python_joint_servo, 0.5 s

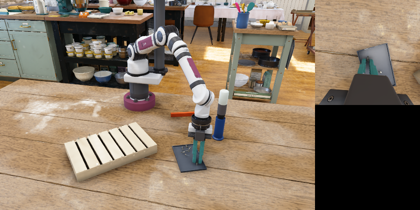R joints -43 59 71 -21 50 33, 403 345 776, 14 0 -99, 4 -100 0, 10. Camera 1113 360 1376, -86 -20 -47, -23 97 0
arm.servo_j([-0.753, 1.037, 1.244, -0.373, 0.881, 0.577])
arm.gripper.move(0.010)

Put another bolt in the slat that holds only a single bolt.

arm.servo_j([-0.753, 1.039, 1.244, -0.373, 0.879, 0.578])
arm.gripper.move(0.000)
